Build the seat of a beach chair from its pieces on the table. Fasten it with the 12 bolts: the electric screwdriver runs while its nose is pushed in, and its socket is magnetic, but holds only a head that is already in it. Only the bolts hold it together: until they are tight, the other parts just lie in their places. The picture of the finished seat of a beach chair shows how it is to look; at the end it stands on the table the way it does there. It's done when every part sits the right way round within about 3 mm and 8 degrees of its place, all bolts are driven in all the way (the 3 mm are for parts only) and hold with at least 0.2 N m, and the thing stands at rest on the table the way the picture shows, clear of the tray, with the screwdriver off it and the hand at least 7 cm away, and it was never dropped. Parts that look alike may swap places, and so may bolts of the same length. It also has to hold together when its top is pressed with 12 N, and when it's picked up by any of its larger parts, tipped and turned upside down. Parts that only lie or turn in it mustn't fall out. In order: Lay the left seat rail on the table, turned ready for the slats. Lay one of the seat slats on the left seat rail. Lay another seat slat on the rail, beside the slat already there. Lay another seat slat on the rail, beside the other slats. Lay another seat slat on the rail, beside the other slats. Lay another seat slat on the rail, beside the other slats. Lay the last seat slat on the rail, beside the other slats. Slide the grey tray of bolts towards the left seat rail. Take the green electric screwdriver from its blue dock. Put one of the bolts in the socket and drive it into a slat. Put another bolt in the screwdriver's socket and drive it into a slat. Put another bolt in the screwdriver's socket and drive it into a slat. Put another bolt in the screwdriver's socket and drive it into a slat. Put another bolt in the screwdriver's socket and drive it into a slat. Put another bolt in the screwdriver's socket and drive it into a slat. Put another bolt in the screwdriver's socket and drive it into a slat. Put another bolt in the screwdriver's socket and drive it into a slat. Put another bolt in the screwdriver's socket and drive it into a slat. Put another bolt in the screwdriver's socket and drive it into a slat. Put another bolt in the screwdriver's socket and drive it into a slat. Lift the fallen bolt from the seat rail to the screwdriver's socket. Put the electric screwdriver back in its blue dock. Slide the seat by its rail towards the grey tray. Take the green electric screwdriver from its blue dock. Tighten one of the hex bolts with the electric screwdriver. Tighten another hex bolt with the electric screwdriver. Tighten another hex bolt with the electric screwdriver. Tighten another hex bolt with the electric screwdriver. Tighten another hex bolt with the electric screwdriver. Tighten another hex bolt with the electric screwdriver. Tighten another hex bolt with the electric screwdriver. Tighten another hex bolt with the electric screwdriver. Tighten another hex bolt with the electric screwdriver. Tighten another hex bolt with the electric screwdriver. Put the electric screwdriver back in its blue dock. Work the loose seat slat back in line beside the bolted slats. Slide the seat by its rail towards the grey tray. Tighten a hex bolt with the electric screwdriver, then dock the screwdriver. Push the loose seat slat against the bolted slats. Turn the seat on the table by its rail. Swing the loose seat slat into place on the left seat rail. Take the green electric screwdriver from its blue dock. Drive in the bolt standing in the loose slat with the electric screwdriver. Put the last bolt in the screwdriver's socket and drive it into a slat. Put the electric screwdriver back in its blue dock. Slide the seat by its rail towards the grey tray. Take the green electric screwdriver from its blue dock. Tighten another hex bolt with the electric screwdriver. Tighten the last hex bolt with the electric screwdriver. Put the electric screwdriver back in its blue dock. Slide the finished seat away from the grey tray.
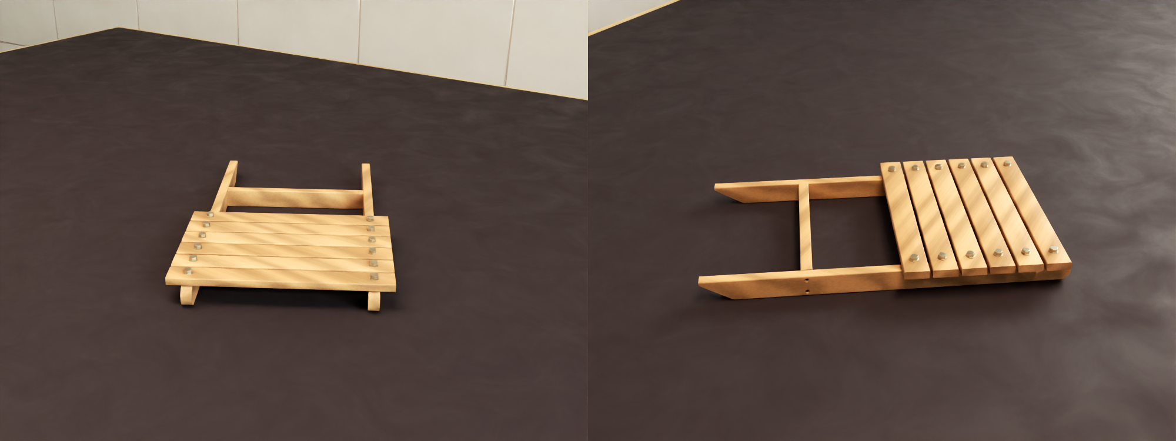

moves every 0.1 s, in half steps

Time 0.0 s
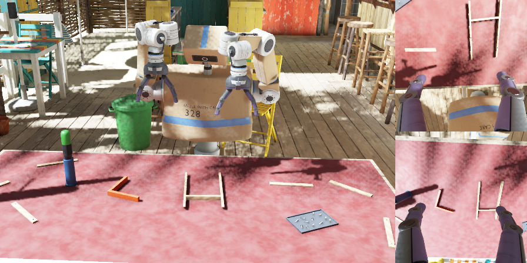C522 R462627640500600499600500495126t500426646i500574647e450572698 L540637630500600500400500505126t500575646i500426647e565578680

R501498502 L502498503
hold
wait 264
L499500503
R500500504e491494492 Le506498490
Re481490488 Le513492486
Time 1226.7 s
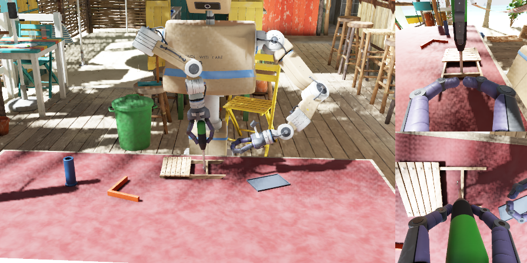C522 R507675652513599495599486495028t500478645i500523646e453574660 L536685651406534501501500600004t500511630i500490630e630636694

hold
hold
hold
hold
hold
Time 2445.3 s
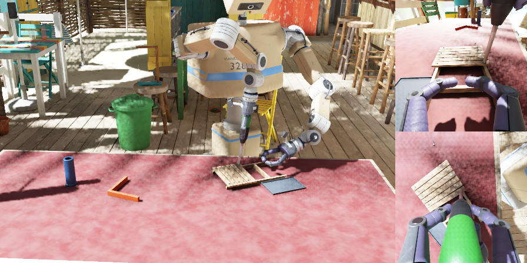C522 R550670656488599494522509597029t500477645i500522646e526564639 L571697646412534466464500593012t500515630i500486630e643638715

R499500503504466500500
R499498503505468501500
R498498504505466501500
R497498502504466500500
R497500502504472500500
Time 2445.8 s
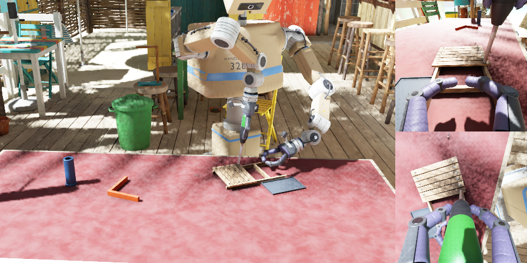C522 R550670656488599494492505600029t500477645i500522646e526563640 L571697645412534466464500593012t500515630i500486630e643638715

R498500501504478500500
R499498503503484501500
R499498503502488499500
hold
hold
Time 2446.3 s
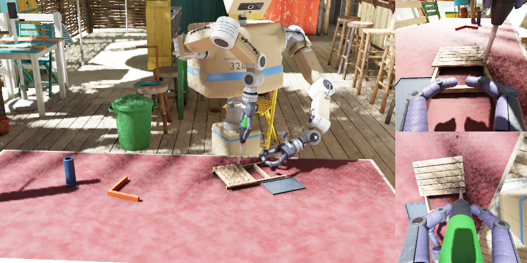C522 R550670656488599494478503598029t500477645i500522646e526563640 L571698645412534466464500593012t500515630i500486630e643638715

hold
hold
hold
hold
hold
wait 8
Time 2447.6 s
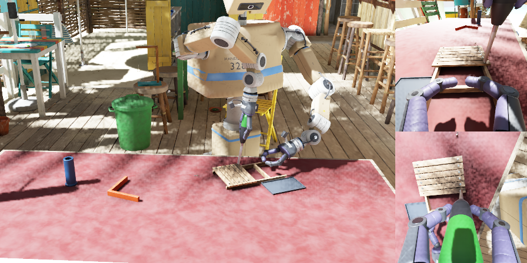C522 R550670656488599494478503598029t500477645i500522646e526563640 L571697645412534466464500593012t500515630i500486630e643638715

hold
hold
hold
hold
hold
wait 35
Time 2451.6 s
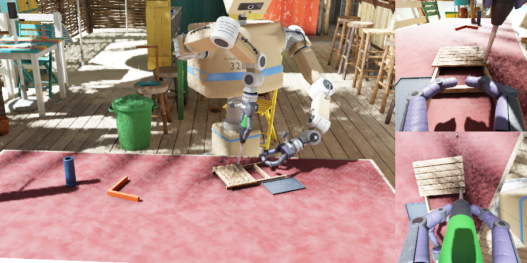C522 R550670656488599494478503598029t500477645i500522646e526563640 L571697645412534466464500593012t500515630i500486630e643638715

hold
hold
hold
hold
hold
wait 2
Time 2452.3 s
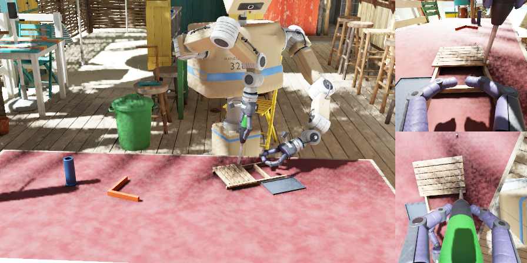C522 R550670656488599494478503598029t500477645i500522646e526563640 L571697645412534466464500593012t500515630i500486630e643638715

hold
hold
hold
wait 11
R498498501500498500500
R498498501503490501500
